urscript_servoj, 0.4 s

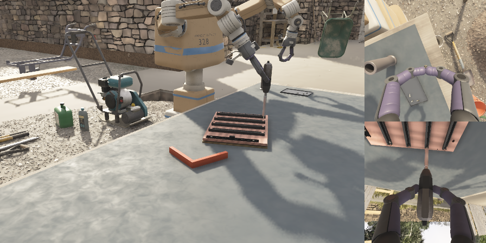R joints 111 50 -104 64 -58 16 -4, 607 -408 954, 54 25 -80, -42 91 0, 22, tips 0 -19 146, 0 20 145. L joints 126 27 -133 87 -77 37 29, 401 329 900, -20 7 -98, 34 94 0, 0, tips 0 8 129, 0 -6 130. Torso joints 405. Base. Camera 1080 -1542 1196, -57 75 -33, 80 60 0
servoj([1.9434, 0.8658, -1.8170, 1.1162, -1.0112, 0.2756, -0.0670]) # right
rq_move(210) # right
set_thumb([0.000, -0.019, 0.146]) # right
set_index([0.000, 0.020, 0.145]) # right
servoj([2.2024, 0.4715, -2.3188, 1.5247, -1.3470, 0.6454, 0.5048]) # left
rq_move(255) # left
set_thumb([0.000, 0.008, 0.129]) # left
set_index([0.000, -0.006, 0.130]) # left
set_torso([0.405])
set_base([0.000, 0.000, 0.0000])

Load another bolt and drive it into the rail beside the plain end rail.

servoj([1.9333, 0.8768, -1.8123, 1.1349, -1.0022, 0.2637, -0.0618]) # right
rq_move(241) # right
set_thumb([0.000, 0.013, 0.129]) # right
set_index([0.000, -0.025, 0.116]) # right
servoj([2.2020, 0.4704, -2.3191, 1.5250, -1.3475, 0.6445, 0.5058]) # left
rq_move(254) # left
set_thumb([0.000, 0.005, 0.128]) # left
set_index([0.000, 0.000, 0.127]) # left
set_base([0.000, 0.000, 0.0007])
